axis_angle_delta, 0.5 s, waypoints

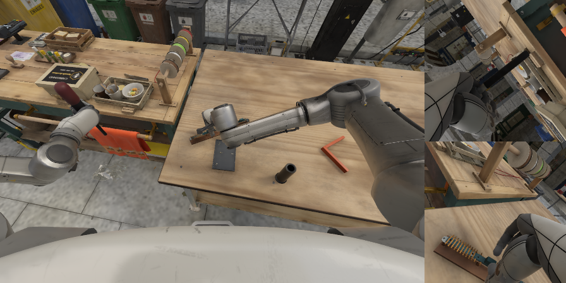R 579 16 45, 0 0 -100, 94 35 0, 5, tips 17 35 122, 18 67 124, 7 47 79, -11 44 71. L 520 454 254, 70 71 -9, -70 71 12, 0, tips 23 -69 112, 22 -45 68, 6 -43 69, -11 -41 64. Base. Head 0 58. Camera 124 2 679, 53 0 -85, 0 -100 0

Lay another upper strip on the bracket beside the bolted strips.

right position: -0.1 0.0 1.2; rotation: -0.42 0.86 0.28 0.1; gripper: 0.6; thumb: 0.0 0.0 0.0; index: 0.0 -0.1 0.0; middle: 0.0 0.0 0.1; ring: 0.0 0.0 0.0
left position: 0.0 0.0 0.1; rotation: -0.83 0.56 -0.02 0.3; thumb: 0.1 -0.2 -0.2; index: 0.0 0.0 -0.1; middle: 0.0 -0.7 -0.5; ring: 0.1 -0.1 -0.3
base: 0.0 0.0 0.0
